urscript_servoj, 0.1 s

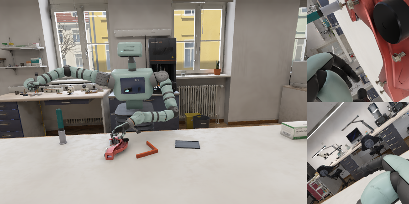R joints 101 129 -119 83 0 81 136, 366 -552 386, 29 95 -6, 96 -29 2, 81, tips 13 -10 103, 18 88 105, 3 90 105. L joints 45 19 -51 93 33 -33 -51, 537 -93 85, 88 -24 -40, 26 96 1, 7, tips 15 -26 90, 15 -54 91, 5 -37 62. Torso joints 222. Base. Camera 1517 77 515, -97 5 -22, 6 100 -3
servoj([1.7589, 2.2468, -2.0682, 1.4446, -0.0025, 1.4189, 2.3698]) # right
rq_move(0) # right
set_thumb([0.013, -0.010, 0.103]) # right
set_index([0.018, 0.088, 0.105]) # right
set_middle([0.003, 0.090, 0.105]) # right
servoj([0.7775, 0.3352, -0.8851, 1.6250, 0.5675, -0.5765, -0.8852]) # left
rq_move(234) # left
set_thumb([0.015, -0.026, 0.090]) # left
set_index([0.015, -0.054, 0.091]) # left
set_middle([0.005, -0.037, 0.062]) # left
set_torso([0.222])
set_base([0.000, 0.000, 0.0000])

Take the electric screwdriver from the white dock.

servoj([1.7589, 2.2843, -2.0894, 1.4248, -0.0989, 1.5180, 2.4644]) # right
set_index([0.017, 0.088, 0.105]) # right
servoj([0.7794, 0.3356, -0.8846, 1.6243, 0.5691, -0.5775, -0.8846]) # left
set_middle([0.005, -0.037, 0.063]) # left
set_base([0.000, 0.000, -0.0001])
